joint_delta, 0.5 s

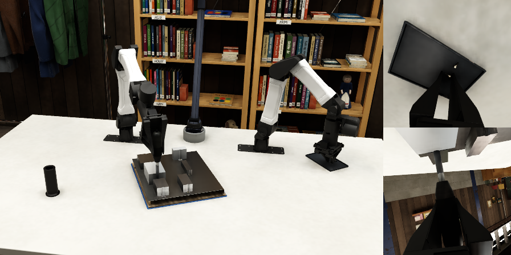R joints 30 1 118 -3 91 0, 466 -66 159, 79 45 -43, -49 87 0, 32. L joints -65 7 122 51 90 -101, 142 580 15, 0 0 -100, 59 81 0, 18. Camera 1689 208 791, -91 -12 -40, -14 99 2

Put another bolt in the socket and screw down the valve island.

R497502510487494501490 L500499501498501500491
